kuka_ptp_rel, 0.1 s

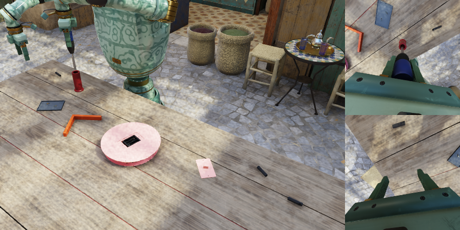R joints 58 77 -56 114 115 -108 81, 406 -401 161, -1 -1 -100, 19 98 -1, 78. L joints 120 -14 -99 95 137 -89 85, 306 -140 261, 1 -1 -100, -72 -69 0, 37. Torso joints 310. Base. Camera 1132 1015 836, -66 -45 -60, -57 82 1

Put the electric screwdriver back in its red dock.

L: PTP_REL {A1 -1.30, A2 -0.09, A3 -1.16, A4 0.76, A5 -2.36, A6 1.55, A7 0.33}
L: GRIP(27.1)
